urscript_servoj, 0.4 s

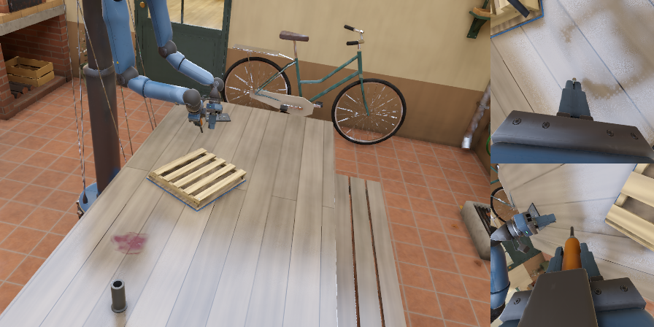R joints 13 1 93 40 -101 -9, 436 -153 200, 0 64 -77, 3 -77 -64, 30. L joints -8 7 66 29 -69 38, 455 63 62, 4 -45 -89, -63 68 -37, 2. Torso joints 845. Base. Camera 837 -1807 1065, -8 84 -54, 98 16 12
servoj([0.2222, 0.0222, 1.6180, 0.6899, -1.7668, -0.1537]) # right
rq_move(174) # right
servoj([-0.1400, 0.1165, 1.1457, 0.4982, -1.1967, 0.6596]) # left
rq_move(250) # left
set_torso([0.845])
set_base([0.000, 0.000, 0.0000])

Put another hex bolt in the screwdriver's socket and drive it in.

servoj([0.2253, 0.0217, 1.6192, 0.6936, -1.7695, -0.1554]) # right
rq_move(253) # right
servoj([-0.2225, 0.1226, 1.1226, 0.5785, -1.1601, 1.1763]) # left
rq_move(254) # left
set_base([0.000, 0.000, 0.0003])
